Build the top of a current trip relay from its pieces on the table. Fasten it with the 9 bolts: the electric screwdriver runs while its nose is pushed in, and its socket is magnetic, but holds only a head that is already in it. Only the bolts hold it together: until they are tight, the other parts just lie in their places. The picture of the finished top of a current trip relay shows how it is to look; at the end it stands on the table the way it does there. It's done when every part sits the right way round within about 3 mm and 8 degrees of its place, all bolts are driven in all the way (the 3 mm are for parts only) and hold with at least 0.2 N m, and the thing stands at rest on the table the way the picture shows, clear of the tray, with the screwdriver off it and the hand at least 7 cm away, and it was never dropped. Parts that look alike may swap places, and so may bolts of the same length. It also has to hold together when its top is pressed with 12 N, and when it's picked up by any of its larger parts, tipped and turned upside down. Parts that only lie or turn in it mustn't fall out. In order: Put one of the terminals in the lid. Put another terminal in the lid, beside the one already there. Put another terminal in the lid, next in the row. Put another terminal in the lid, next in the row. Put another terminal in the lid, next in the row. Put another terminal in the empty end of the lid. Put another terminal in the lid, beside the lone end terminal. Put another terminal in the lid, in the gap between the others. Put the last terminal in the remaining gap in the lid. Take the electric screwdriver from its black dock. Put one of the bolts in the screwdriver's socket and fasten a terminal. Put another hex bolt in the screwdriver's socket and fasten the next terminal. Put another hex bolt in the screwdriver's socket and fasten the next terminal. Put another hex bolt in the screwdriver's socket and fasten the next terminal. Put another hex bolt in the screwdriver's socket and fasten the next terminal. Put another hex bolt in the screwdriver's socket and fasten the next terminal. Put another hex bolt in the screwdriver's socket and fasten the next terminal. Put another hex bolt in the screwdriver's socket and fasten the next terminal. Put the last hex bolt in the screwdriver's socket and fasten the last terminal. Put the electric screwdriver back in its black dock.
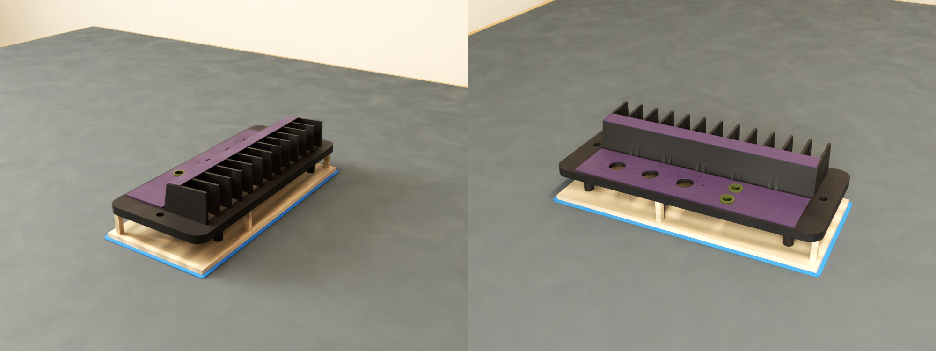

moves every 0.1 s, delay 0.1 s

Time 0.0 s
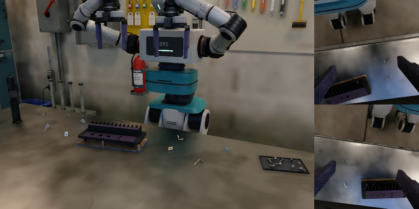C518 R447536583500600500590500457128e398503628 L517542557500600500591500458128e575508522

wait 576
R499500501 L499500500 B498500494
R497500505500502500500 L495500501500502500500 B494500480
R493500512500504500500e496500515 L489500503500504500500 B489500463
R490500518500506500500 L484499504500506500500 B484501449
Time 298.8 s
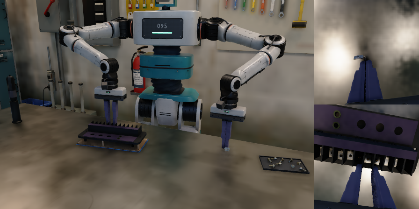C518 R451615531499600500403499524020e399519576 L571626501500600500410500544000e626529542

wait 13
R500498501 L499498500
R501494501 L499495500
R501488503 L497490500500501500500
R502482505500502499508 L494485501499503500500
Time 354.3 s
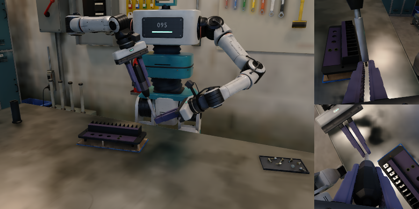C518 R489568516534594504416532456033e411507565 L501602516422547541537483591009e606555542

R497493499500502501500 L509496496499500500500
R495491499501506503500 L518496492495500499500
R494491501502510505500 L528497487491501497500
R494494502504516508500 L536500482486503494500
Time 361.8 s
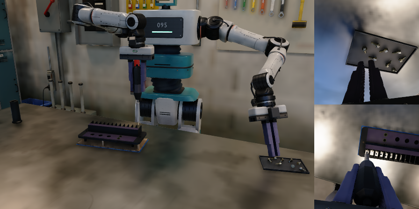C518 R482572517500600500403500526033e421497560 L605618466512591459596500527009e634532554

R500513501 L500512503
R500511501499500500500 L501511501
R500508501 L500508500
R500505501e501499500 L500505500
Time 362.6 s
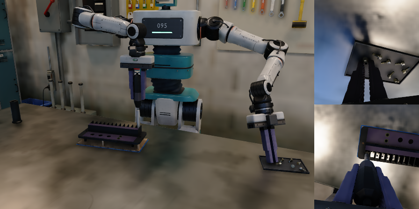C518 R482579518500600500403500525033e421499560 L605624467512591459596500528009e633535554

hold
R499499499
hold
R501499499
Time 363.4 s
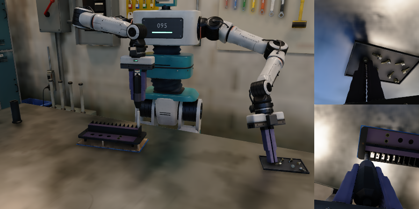C518 R482580518499600499403500526033e421499559 L605624467512591460596500528004e633535554

R498500502
R497499500
R497498498
R499499497
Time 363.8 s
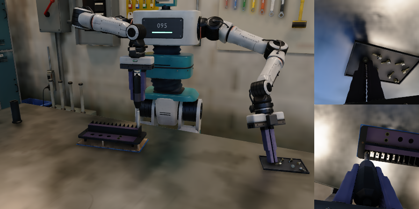C518 R482580518501600500403501525033e420500560 L605624467512591460596500528004e633535554

R501499496
R503499498
R502499501
R501499502
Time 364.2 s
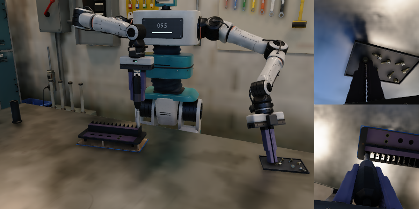C518 R482580517500600500403500526033e421500559 L605624467512591460596500528004e633535554

R500500502
hold
hold
R500499500
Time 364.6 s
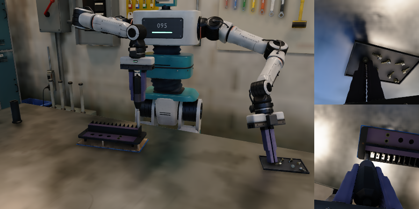C518 R482581518500600499403500525033e421500559 L605624467512591460596500528004e633535554

hold
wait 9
R500500500 L500497500
R499501500 L499493500
R499502500 L495489501500499501500
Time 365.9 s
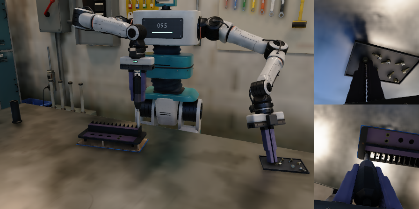C518 R482581518500600500403500525033e421500559 L605623467512591459596500528004e634534554

R500503500 L489487503501498503500
R500503500 L479489507503496507500
R500502501 L468492512504494511500
R500503501 L459495515505492513500e496499495
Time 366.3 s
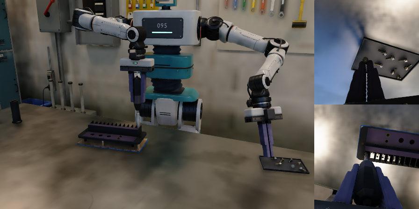C518 R482582518500600500403500526033e421501559 L598618470507592462594507532004e634533554

L454497516507491514500
R500503501 L452497516508490515500
R500503501 L452497516508490515500
R500503501 L452497517509491514500
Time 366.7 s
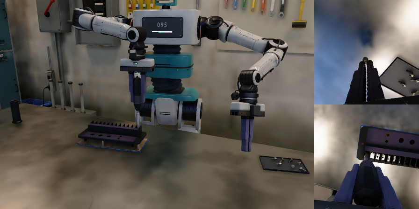C518 R482583518500600499403500525033e421501559 L578616477491596472585522547004e631535551

L452497517509491514500
L453496517509490513500
R500503501 L454497519510490513500
L454496518511491513500
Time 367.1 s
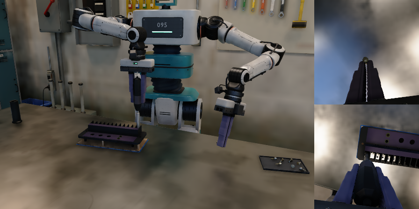C518 R482583518500600499403500525033e421501559 L556615485475595482571531563004e626540548

R499504500 L454495517512491513500
L453495518512491512500
R500503501 L452496518512491511500
R500503501 L453496518513491511500
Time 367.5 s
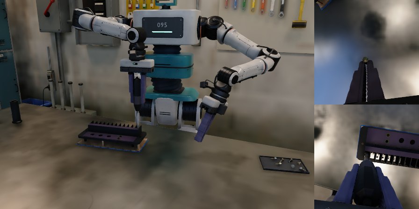C518 R482583518500600499403500525033e421501559 L535613493459591495555530578004e619545544

L454496518513492511500
L455496518514492510500
L455496517514492509500
R500504500 L458496515513493509500
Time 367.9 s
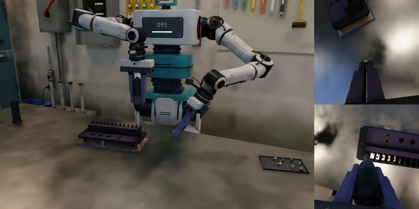C518 R482583518500600499403500525033e421501559 L515611501445583507540519590004e610552542

L463496514512494508500
L473497510509495505500
L483498506505497503500
R499503501 L492498502
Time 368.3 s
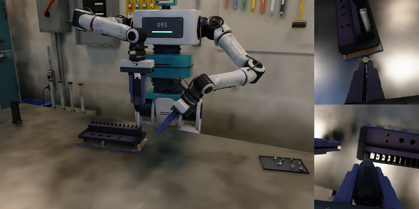C518 R482583518500600499403500525033e421501559 L500610506436576515531508595004e604556541

L498499500
L500500500500500500500
R500504501
hold
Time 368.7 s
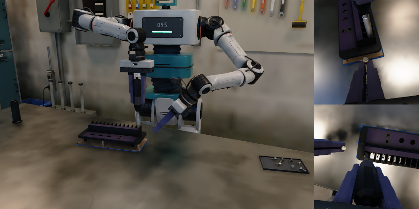C518 R482584518500600499403501525033e420501559 L499609507436575515530507595004e603556541

hold
hold
hold
hold
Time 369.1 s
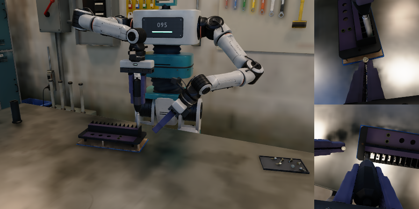C518 R482584518500600499403500525033e420501559 L499609507436575515530507595004e603556541

hold
hold
hold
hold
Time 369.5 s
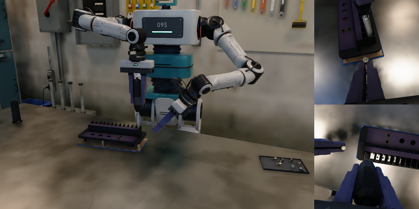C518 R482584518500600499403500525033e421501559 L499609507436575515530507595004e603556541

hold
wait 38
R500501500
R500498500
R500493500
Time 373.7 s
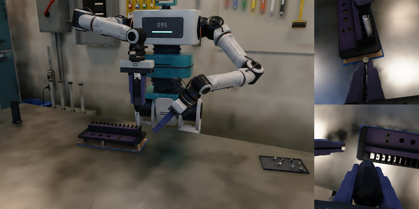C518 R482583518500600499403500525033e421501559 L499609507436575515530507595004e603556541

R500486500
R500476499
R501472499500501500500
R505470499499505497500
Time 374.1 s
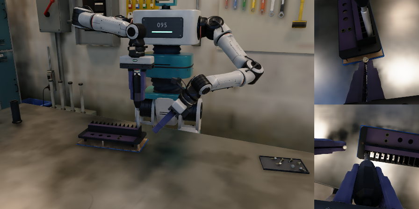C518 R482577517500600500403500526033e421497560 L499609507436575515530507595004e603556541

R510470498497509495500
R516474498495513493500
R520479496494516491500 L500500500
R518488496495514491500
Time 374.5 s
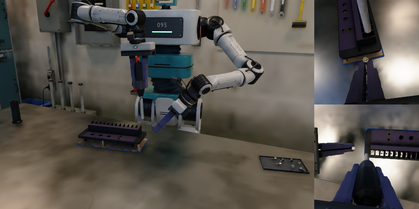C518 R488565517509599493409511541033e418493562 L499609507436575515530507595004e603556541

R513497496496510493500
R508504497498506496500
R503505498
R501503499
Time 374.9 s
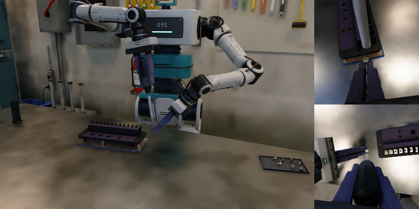C518 R492564515516598487417520552033e417494562 L499609506436575515530507595004e603556541

hold
hold
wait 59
R500500499
R500503498
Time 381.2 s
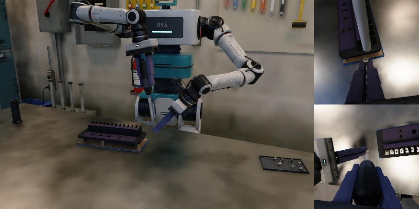C518 R493565515516598487417520552033e418494562 L499609506436575515530507595004e603556541

R500507496
R499510495
R499510496
R500508497499500500500
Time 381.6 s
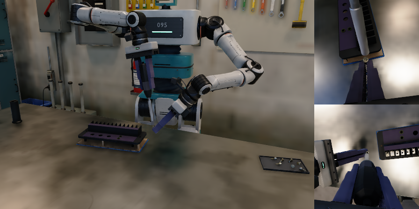C518 R492569513516598487417520552033e418497561 L499609506436575515530507595004e603556541

R500506499
R501503500 L500499500
R500502500
R500502499
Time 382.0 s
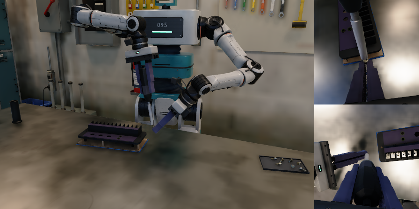C518 R493572512516598486417521552033e418498561 L499609506436575515530507595004e603556541

R500501499
R501500500
hold
hold
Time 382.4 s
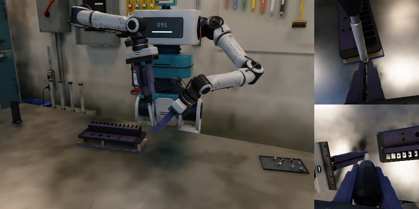C518 R493572512516598487417521552033e419498561 L499609506436575515530507595004e603556541

R500500501
R499500501
R498500500
R499500499
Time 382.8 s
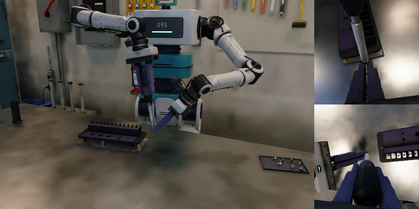C518 R492573512516598486417521552033e418498561 L499609506436575515530507595004e603556541

R500500498
R502500499
R502501500
R502501501
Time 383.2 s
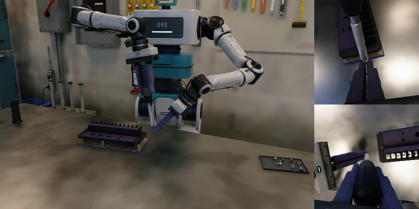C518 R493573512515598487417520552033e419498561 L499610506436575515530507595004e603556541

hold
R500501501
R500501501500500499500
R500502500
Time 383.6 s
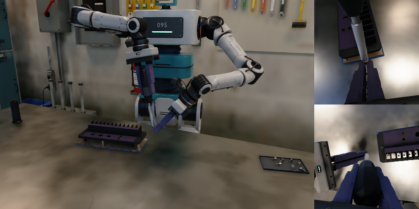C518 R493573512516598486417521552033e419498561 L499610506436575515530507595004e603556541

R500502499499492500500
R500501500496477503500
R500500500494467504500
R500500500494465504500
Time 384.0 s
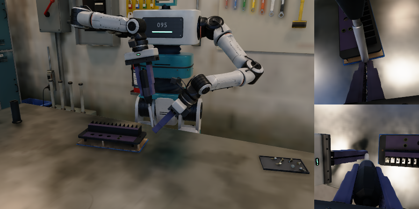C518 R493573512516598487405519523033e418499561 L499609506436575515530507595004e603556541

R500500499494465504500
R500500500494465504500
R500500500494465504500e499500501
R499500499494465504500
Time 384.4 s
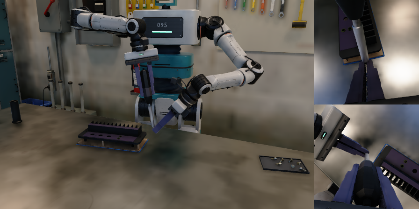C518 R492574512516598487406511469033e418500561 L499609506436575515530507595004e603556541

R500499499495473503500
R500499500497487501500
R500500500499497500500
hold
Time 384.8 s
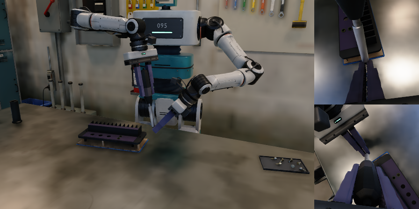C518 R492574512516598487416507446033e418501561 L499609506436575515530507595004e603556540

hold
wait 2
L500500501500500501515
L500500500500500501506
hold
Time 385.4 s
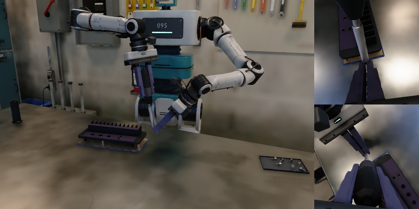C518 R492574512516598487416507446033e418501561 L499610506435575515530507595004e603556541

hold
hold
hold
R500498500 L501499501
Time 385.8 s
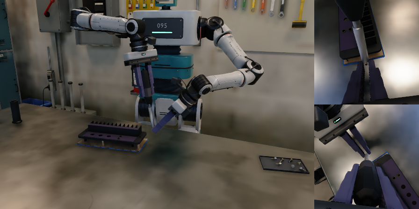C518 R492574512516598487416507447033e418501561 L499609506435575515530507595009e603556541

R500495501 L503497500
R498492501500501500500 L506494498501499499500
R493489503502506501500 L513492495504496498500
R488487504504512501500 L521492493507491496500
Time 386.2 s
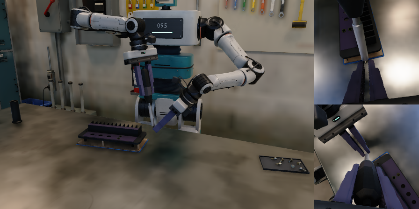C518 R491572513516598487415507448033e417499562 L501607506436575515529506596009e605555541

R484488506505519501500 L527494491511485493500
R480490508506525502500 L530498489515480491500
R477493510507528504500 L531501488517476490500
R477494510507529504500 L532503487517475489500
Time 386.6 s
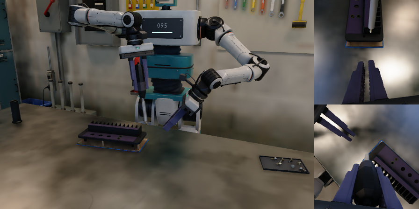C518 R483568516510599492403508479033e415495564 L513606501441579514503485599009e611550541

R478495509506528504500 L533503485516474489500
R481497508505524504500e498491504 L533503485516473489500
R487501505504518503500 L532502486515473489500
R492505504503511502500 L532501486514472489500
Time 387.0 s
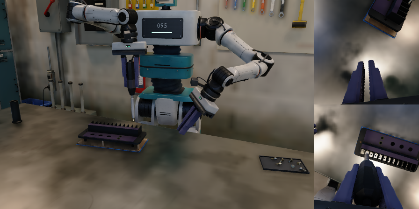C518 R474566519502600498402502519033e413493566 L528607495449585512460464584009e615546541

R496506502501505501500 L533502486514472490500
R498505500 L534503487513471490500
L534503486512471490500
L534503486511471490500
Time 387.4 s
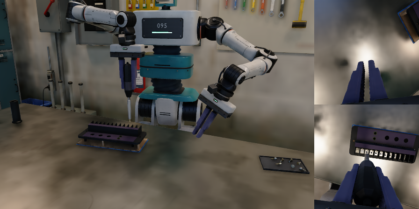C518 R473569520501600500403501526033e413494566 L543608489459590510423459549009e618543541

L534503488510470490500
L533502488510470490500
L533502487509470491500
L533503486508469491500
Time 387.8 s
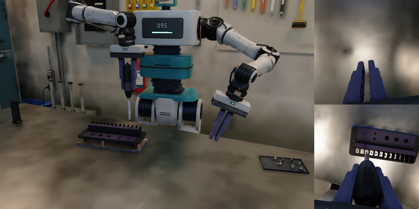C518 R473569520501600500403501526033e413494566 L558609483468594508405468502009e620540541

L534503487507469491500
L534501488506469491500
L534501487506469491500
L534501486505469492500
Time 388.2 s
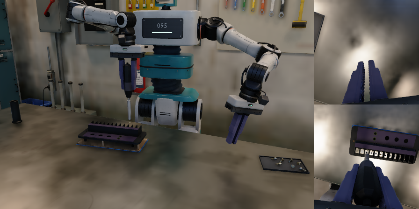C518 R473569520501600500403501526033e413494566 L573610477478597505413483454009e620538541

L534501485504468492500
L534501486503468492500
L534502486502468492500
L534503486501469492500
